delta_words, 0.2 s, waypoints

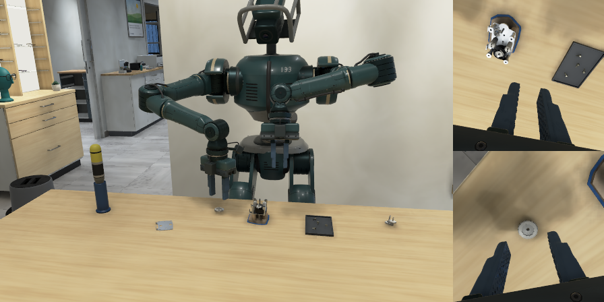R -38 467 1110, 0 100 0, 76 0 -66, 46. L 149 356 1058, -4 95 -30, 99 0 -13, 22. Base. Camera 530, -1 28 96, 100 3 0

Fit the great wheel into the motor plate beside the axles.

R down 8 tipaway 0 L right 0
